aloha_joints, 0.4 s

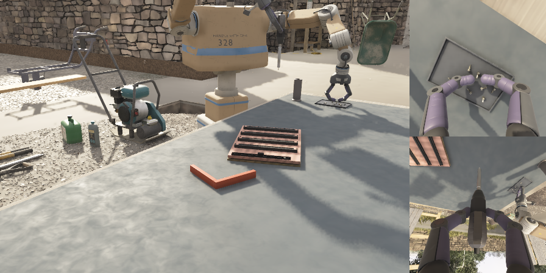R joints 128 11 -93 65 -71 25 16, 526 -44 1122, 35 44 -83, -78 63 1, 22, tips 0 -19 146, 0 20 145. L joints 103 27 -132 69 -70 24 10, 431 375 773, -18 10 -98, 50 87 0, 10, tips 0 13 130, 0 -13 131. Torso joints 417. Base. Camera 1757 -913 1196, -86 39 -33, 41 91 0
[1.794, 0.469, -2.296, 1.202, -1.230, 0.412, 0.175, 0.08, 0.000, 0.013, 0.130, 0.000, -0.013, 0.131, 2.230, 0.192, -1.629, 1.139, -1.238, 0.440, 0.272, 0.18, 0.000, -0.019, 0.146, 0.000, 0.020, 0.145, 0.417, 0.000, 0.000, 0.000]

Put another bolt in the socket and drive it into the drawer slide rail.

[1.764, 0.463, -2.296, 1.184, -1.209, 0.401, 0.177, 0.08, 0.000, 0.014, 0.130, 0.000, -0.013, 0.131, 2.231, 0.192, -1.629, 1.139, -1.238, 0.442, 0.271, 0.06, 0.000, 0.013, 0.129, 0.000, -0.025, 0.116, 0.417, 0.000, 0.000, 0.000]
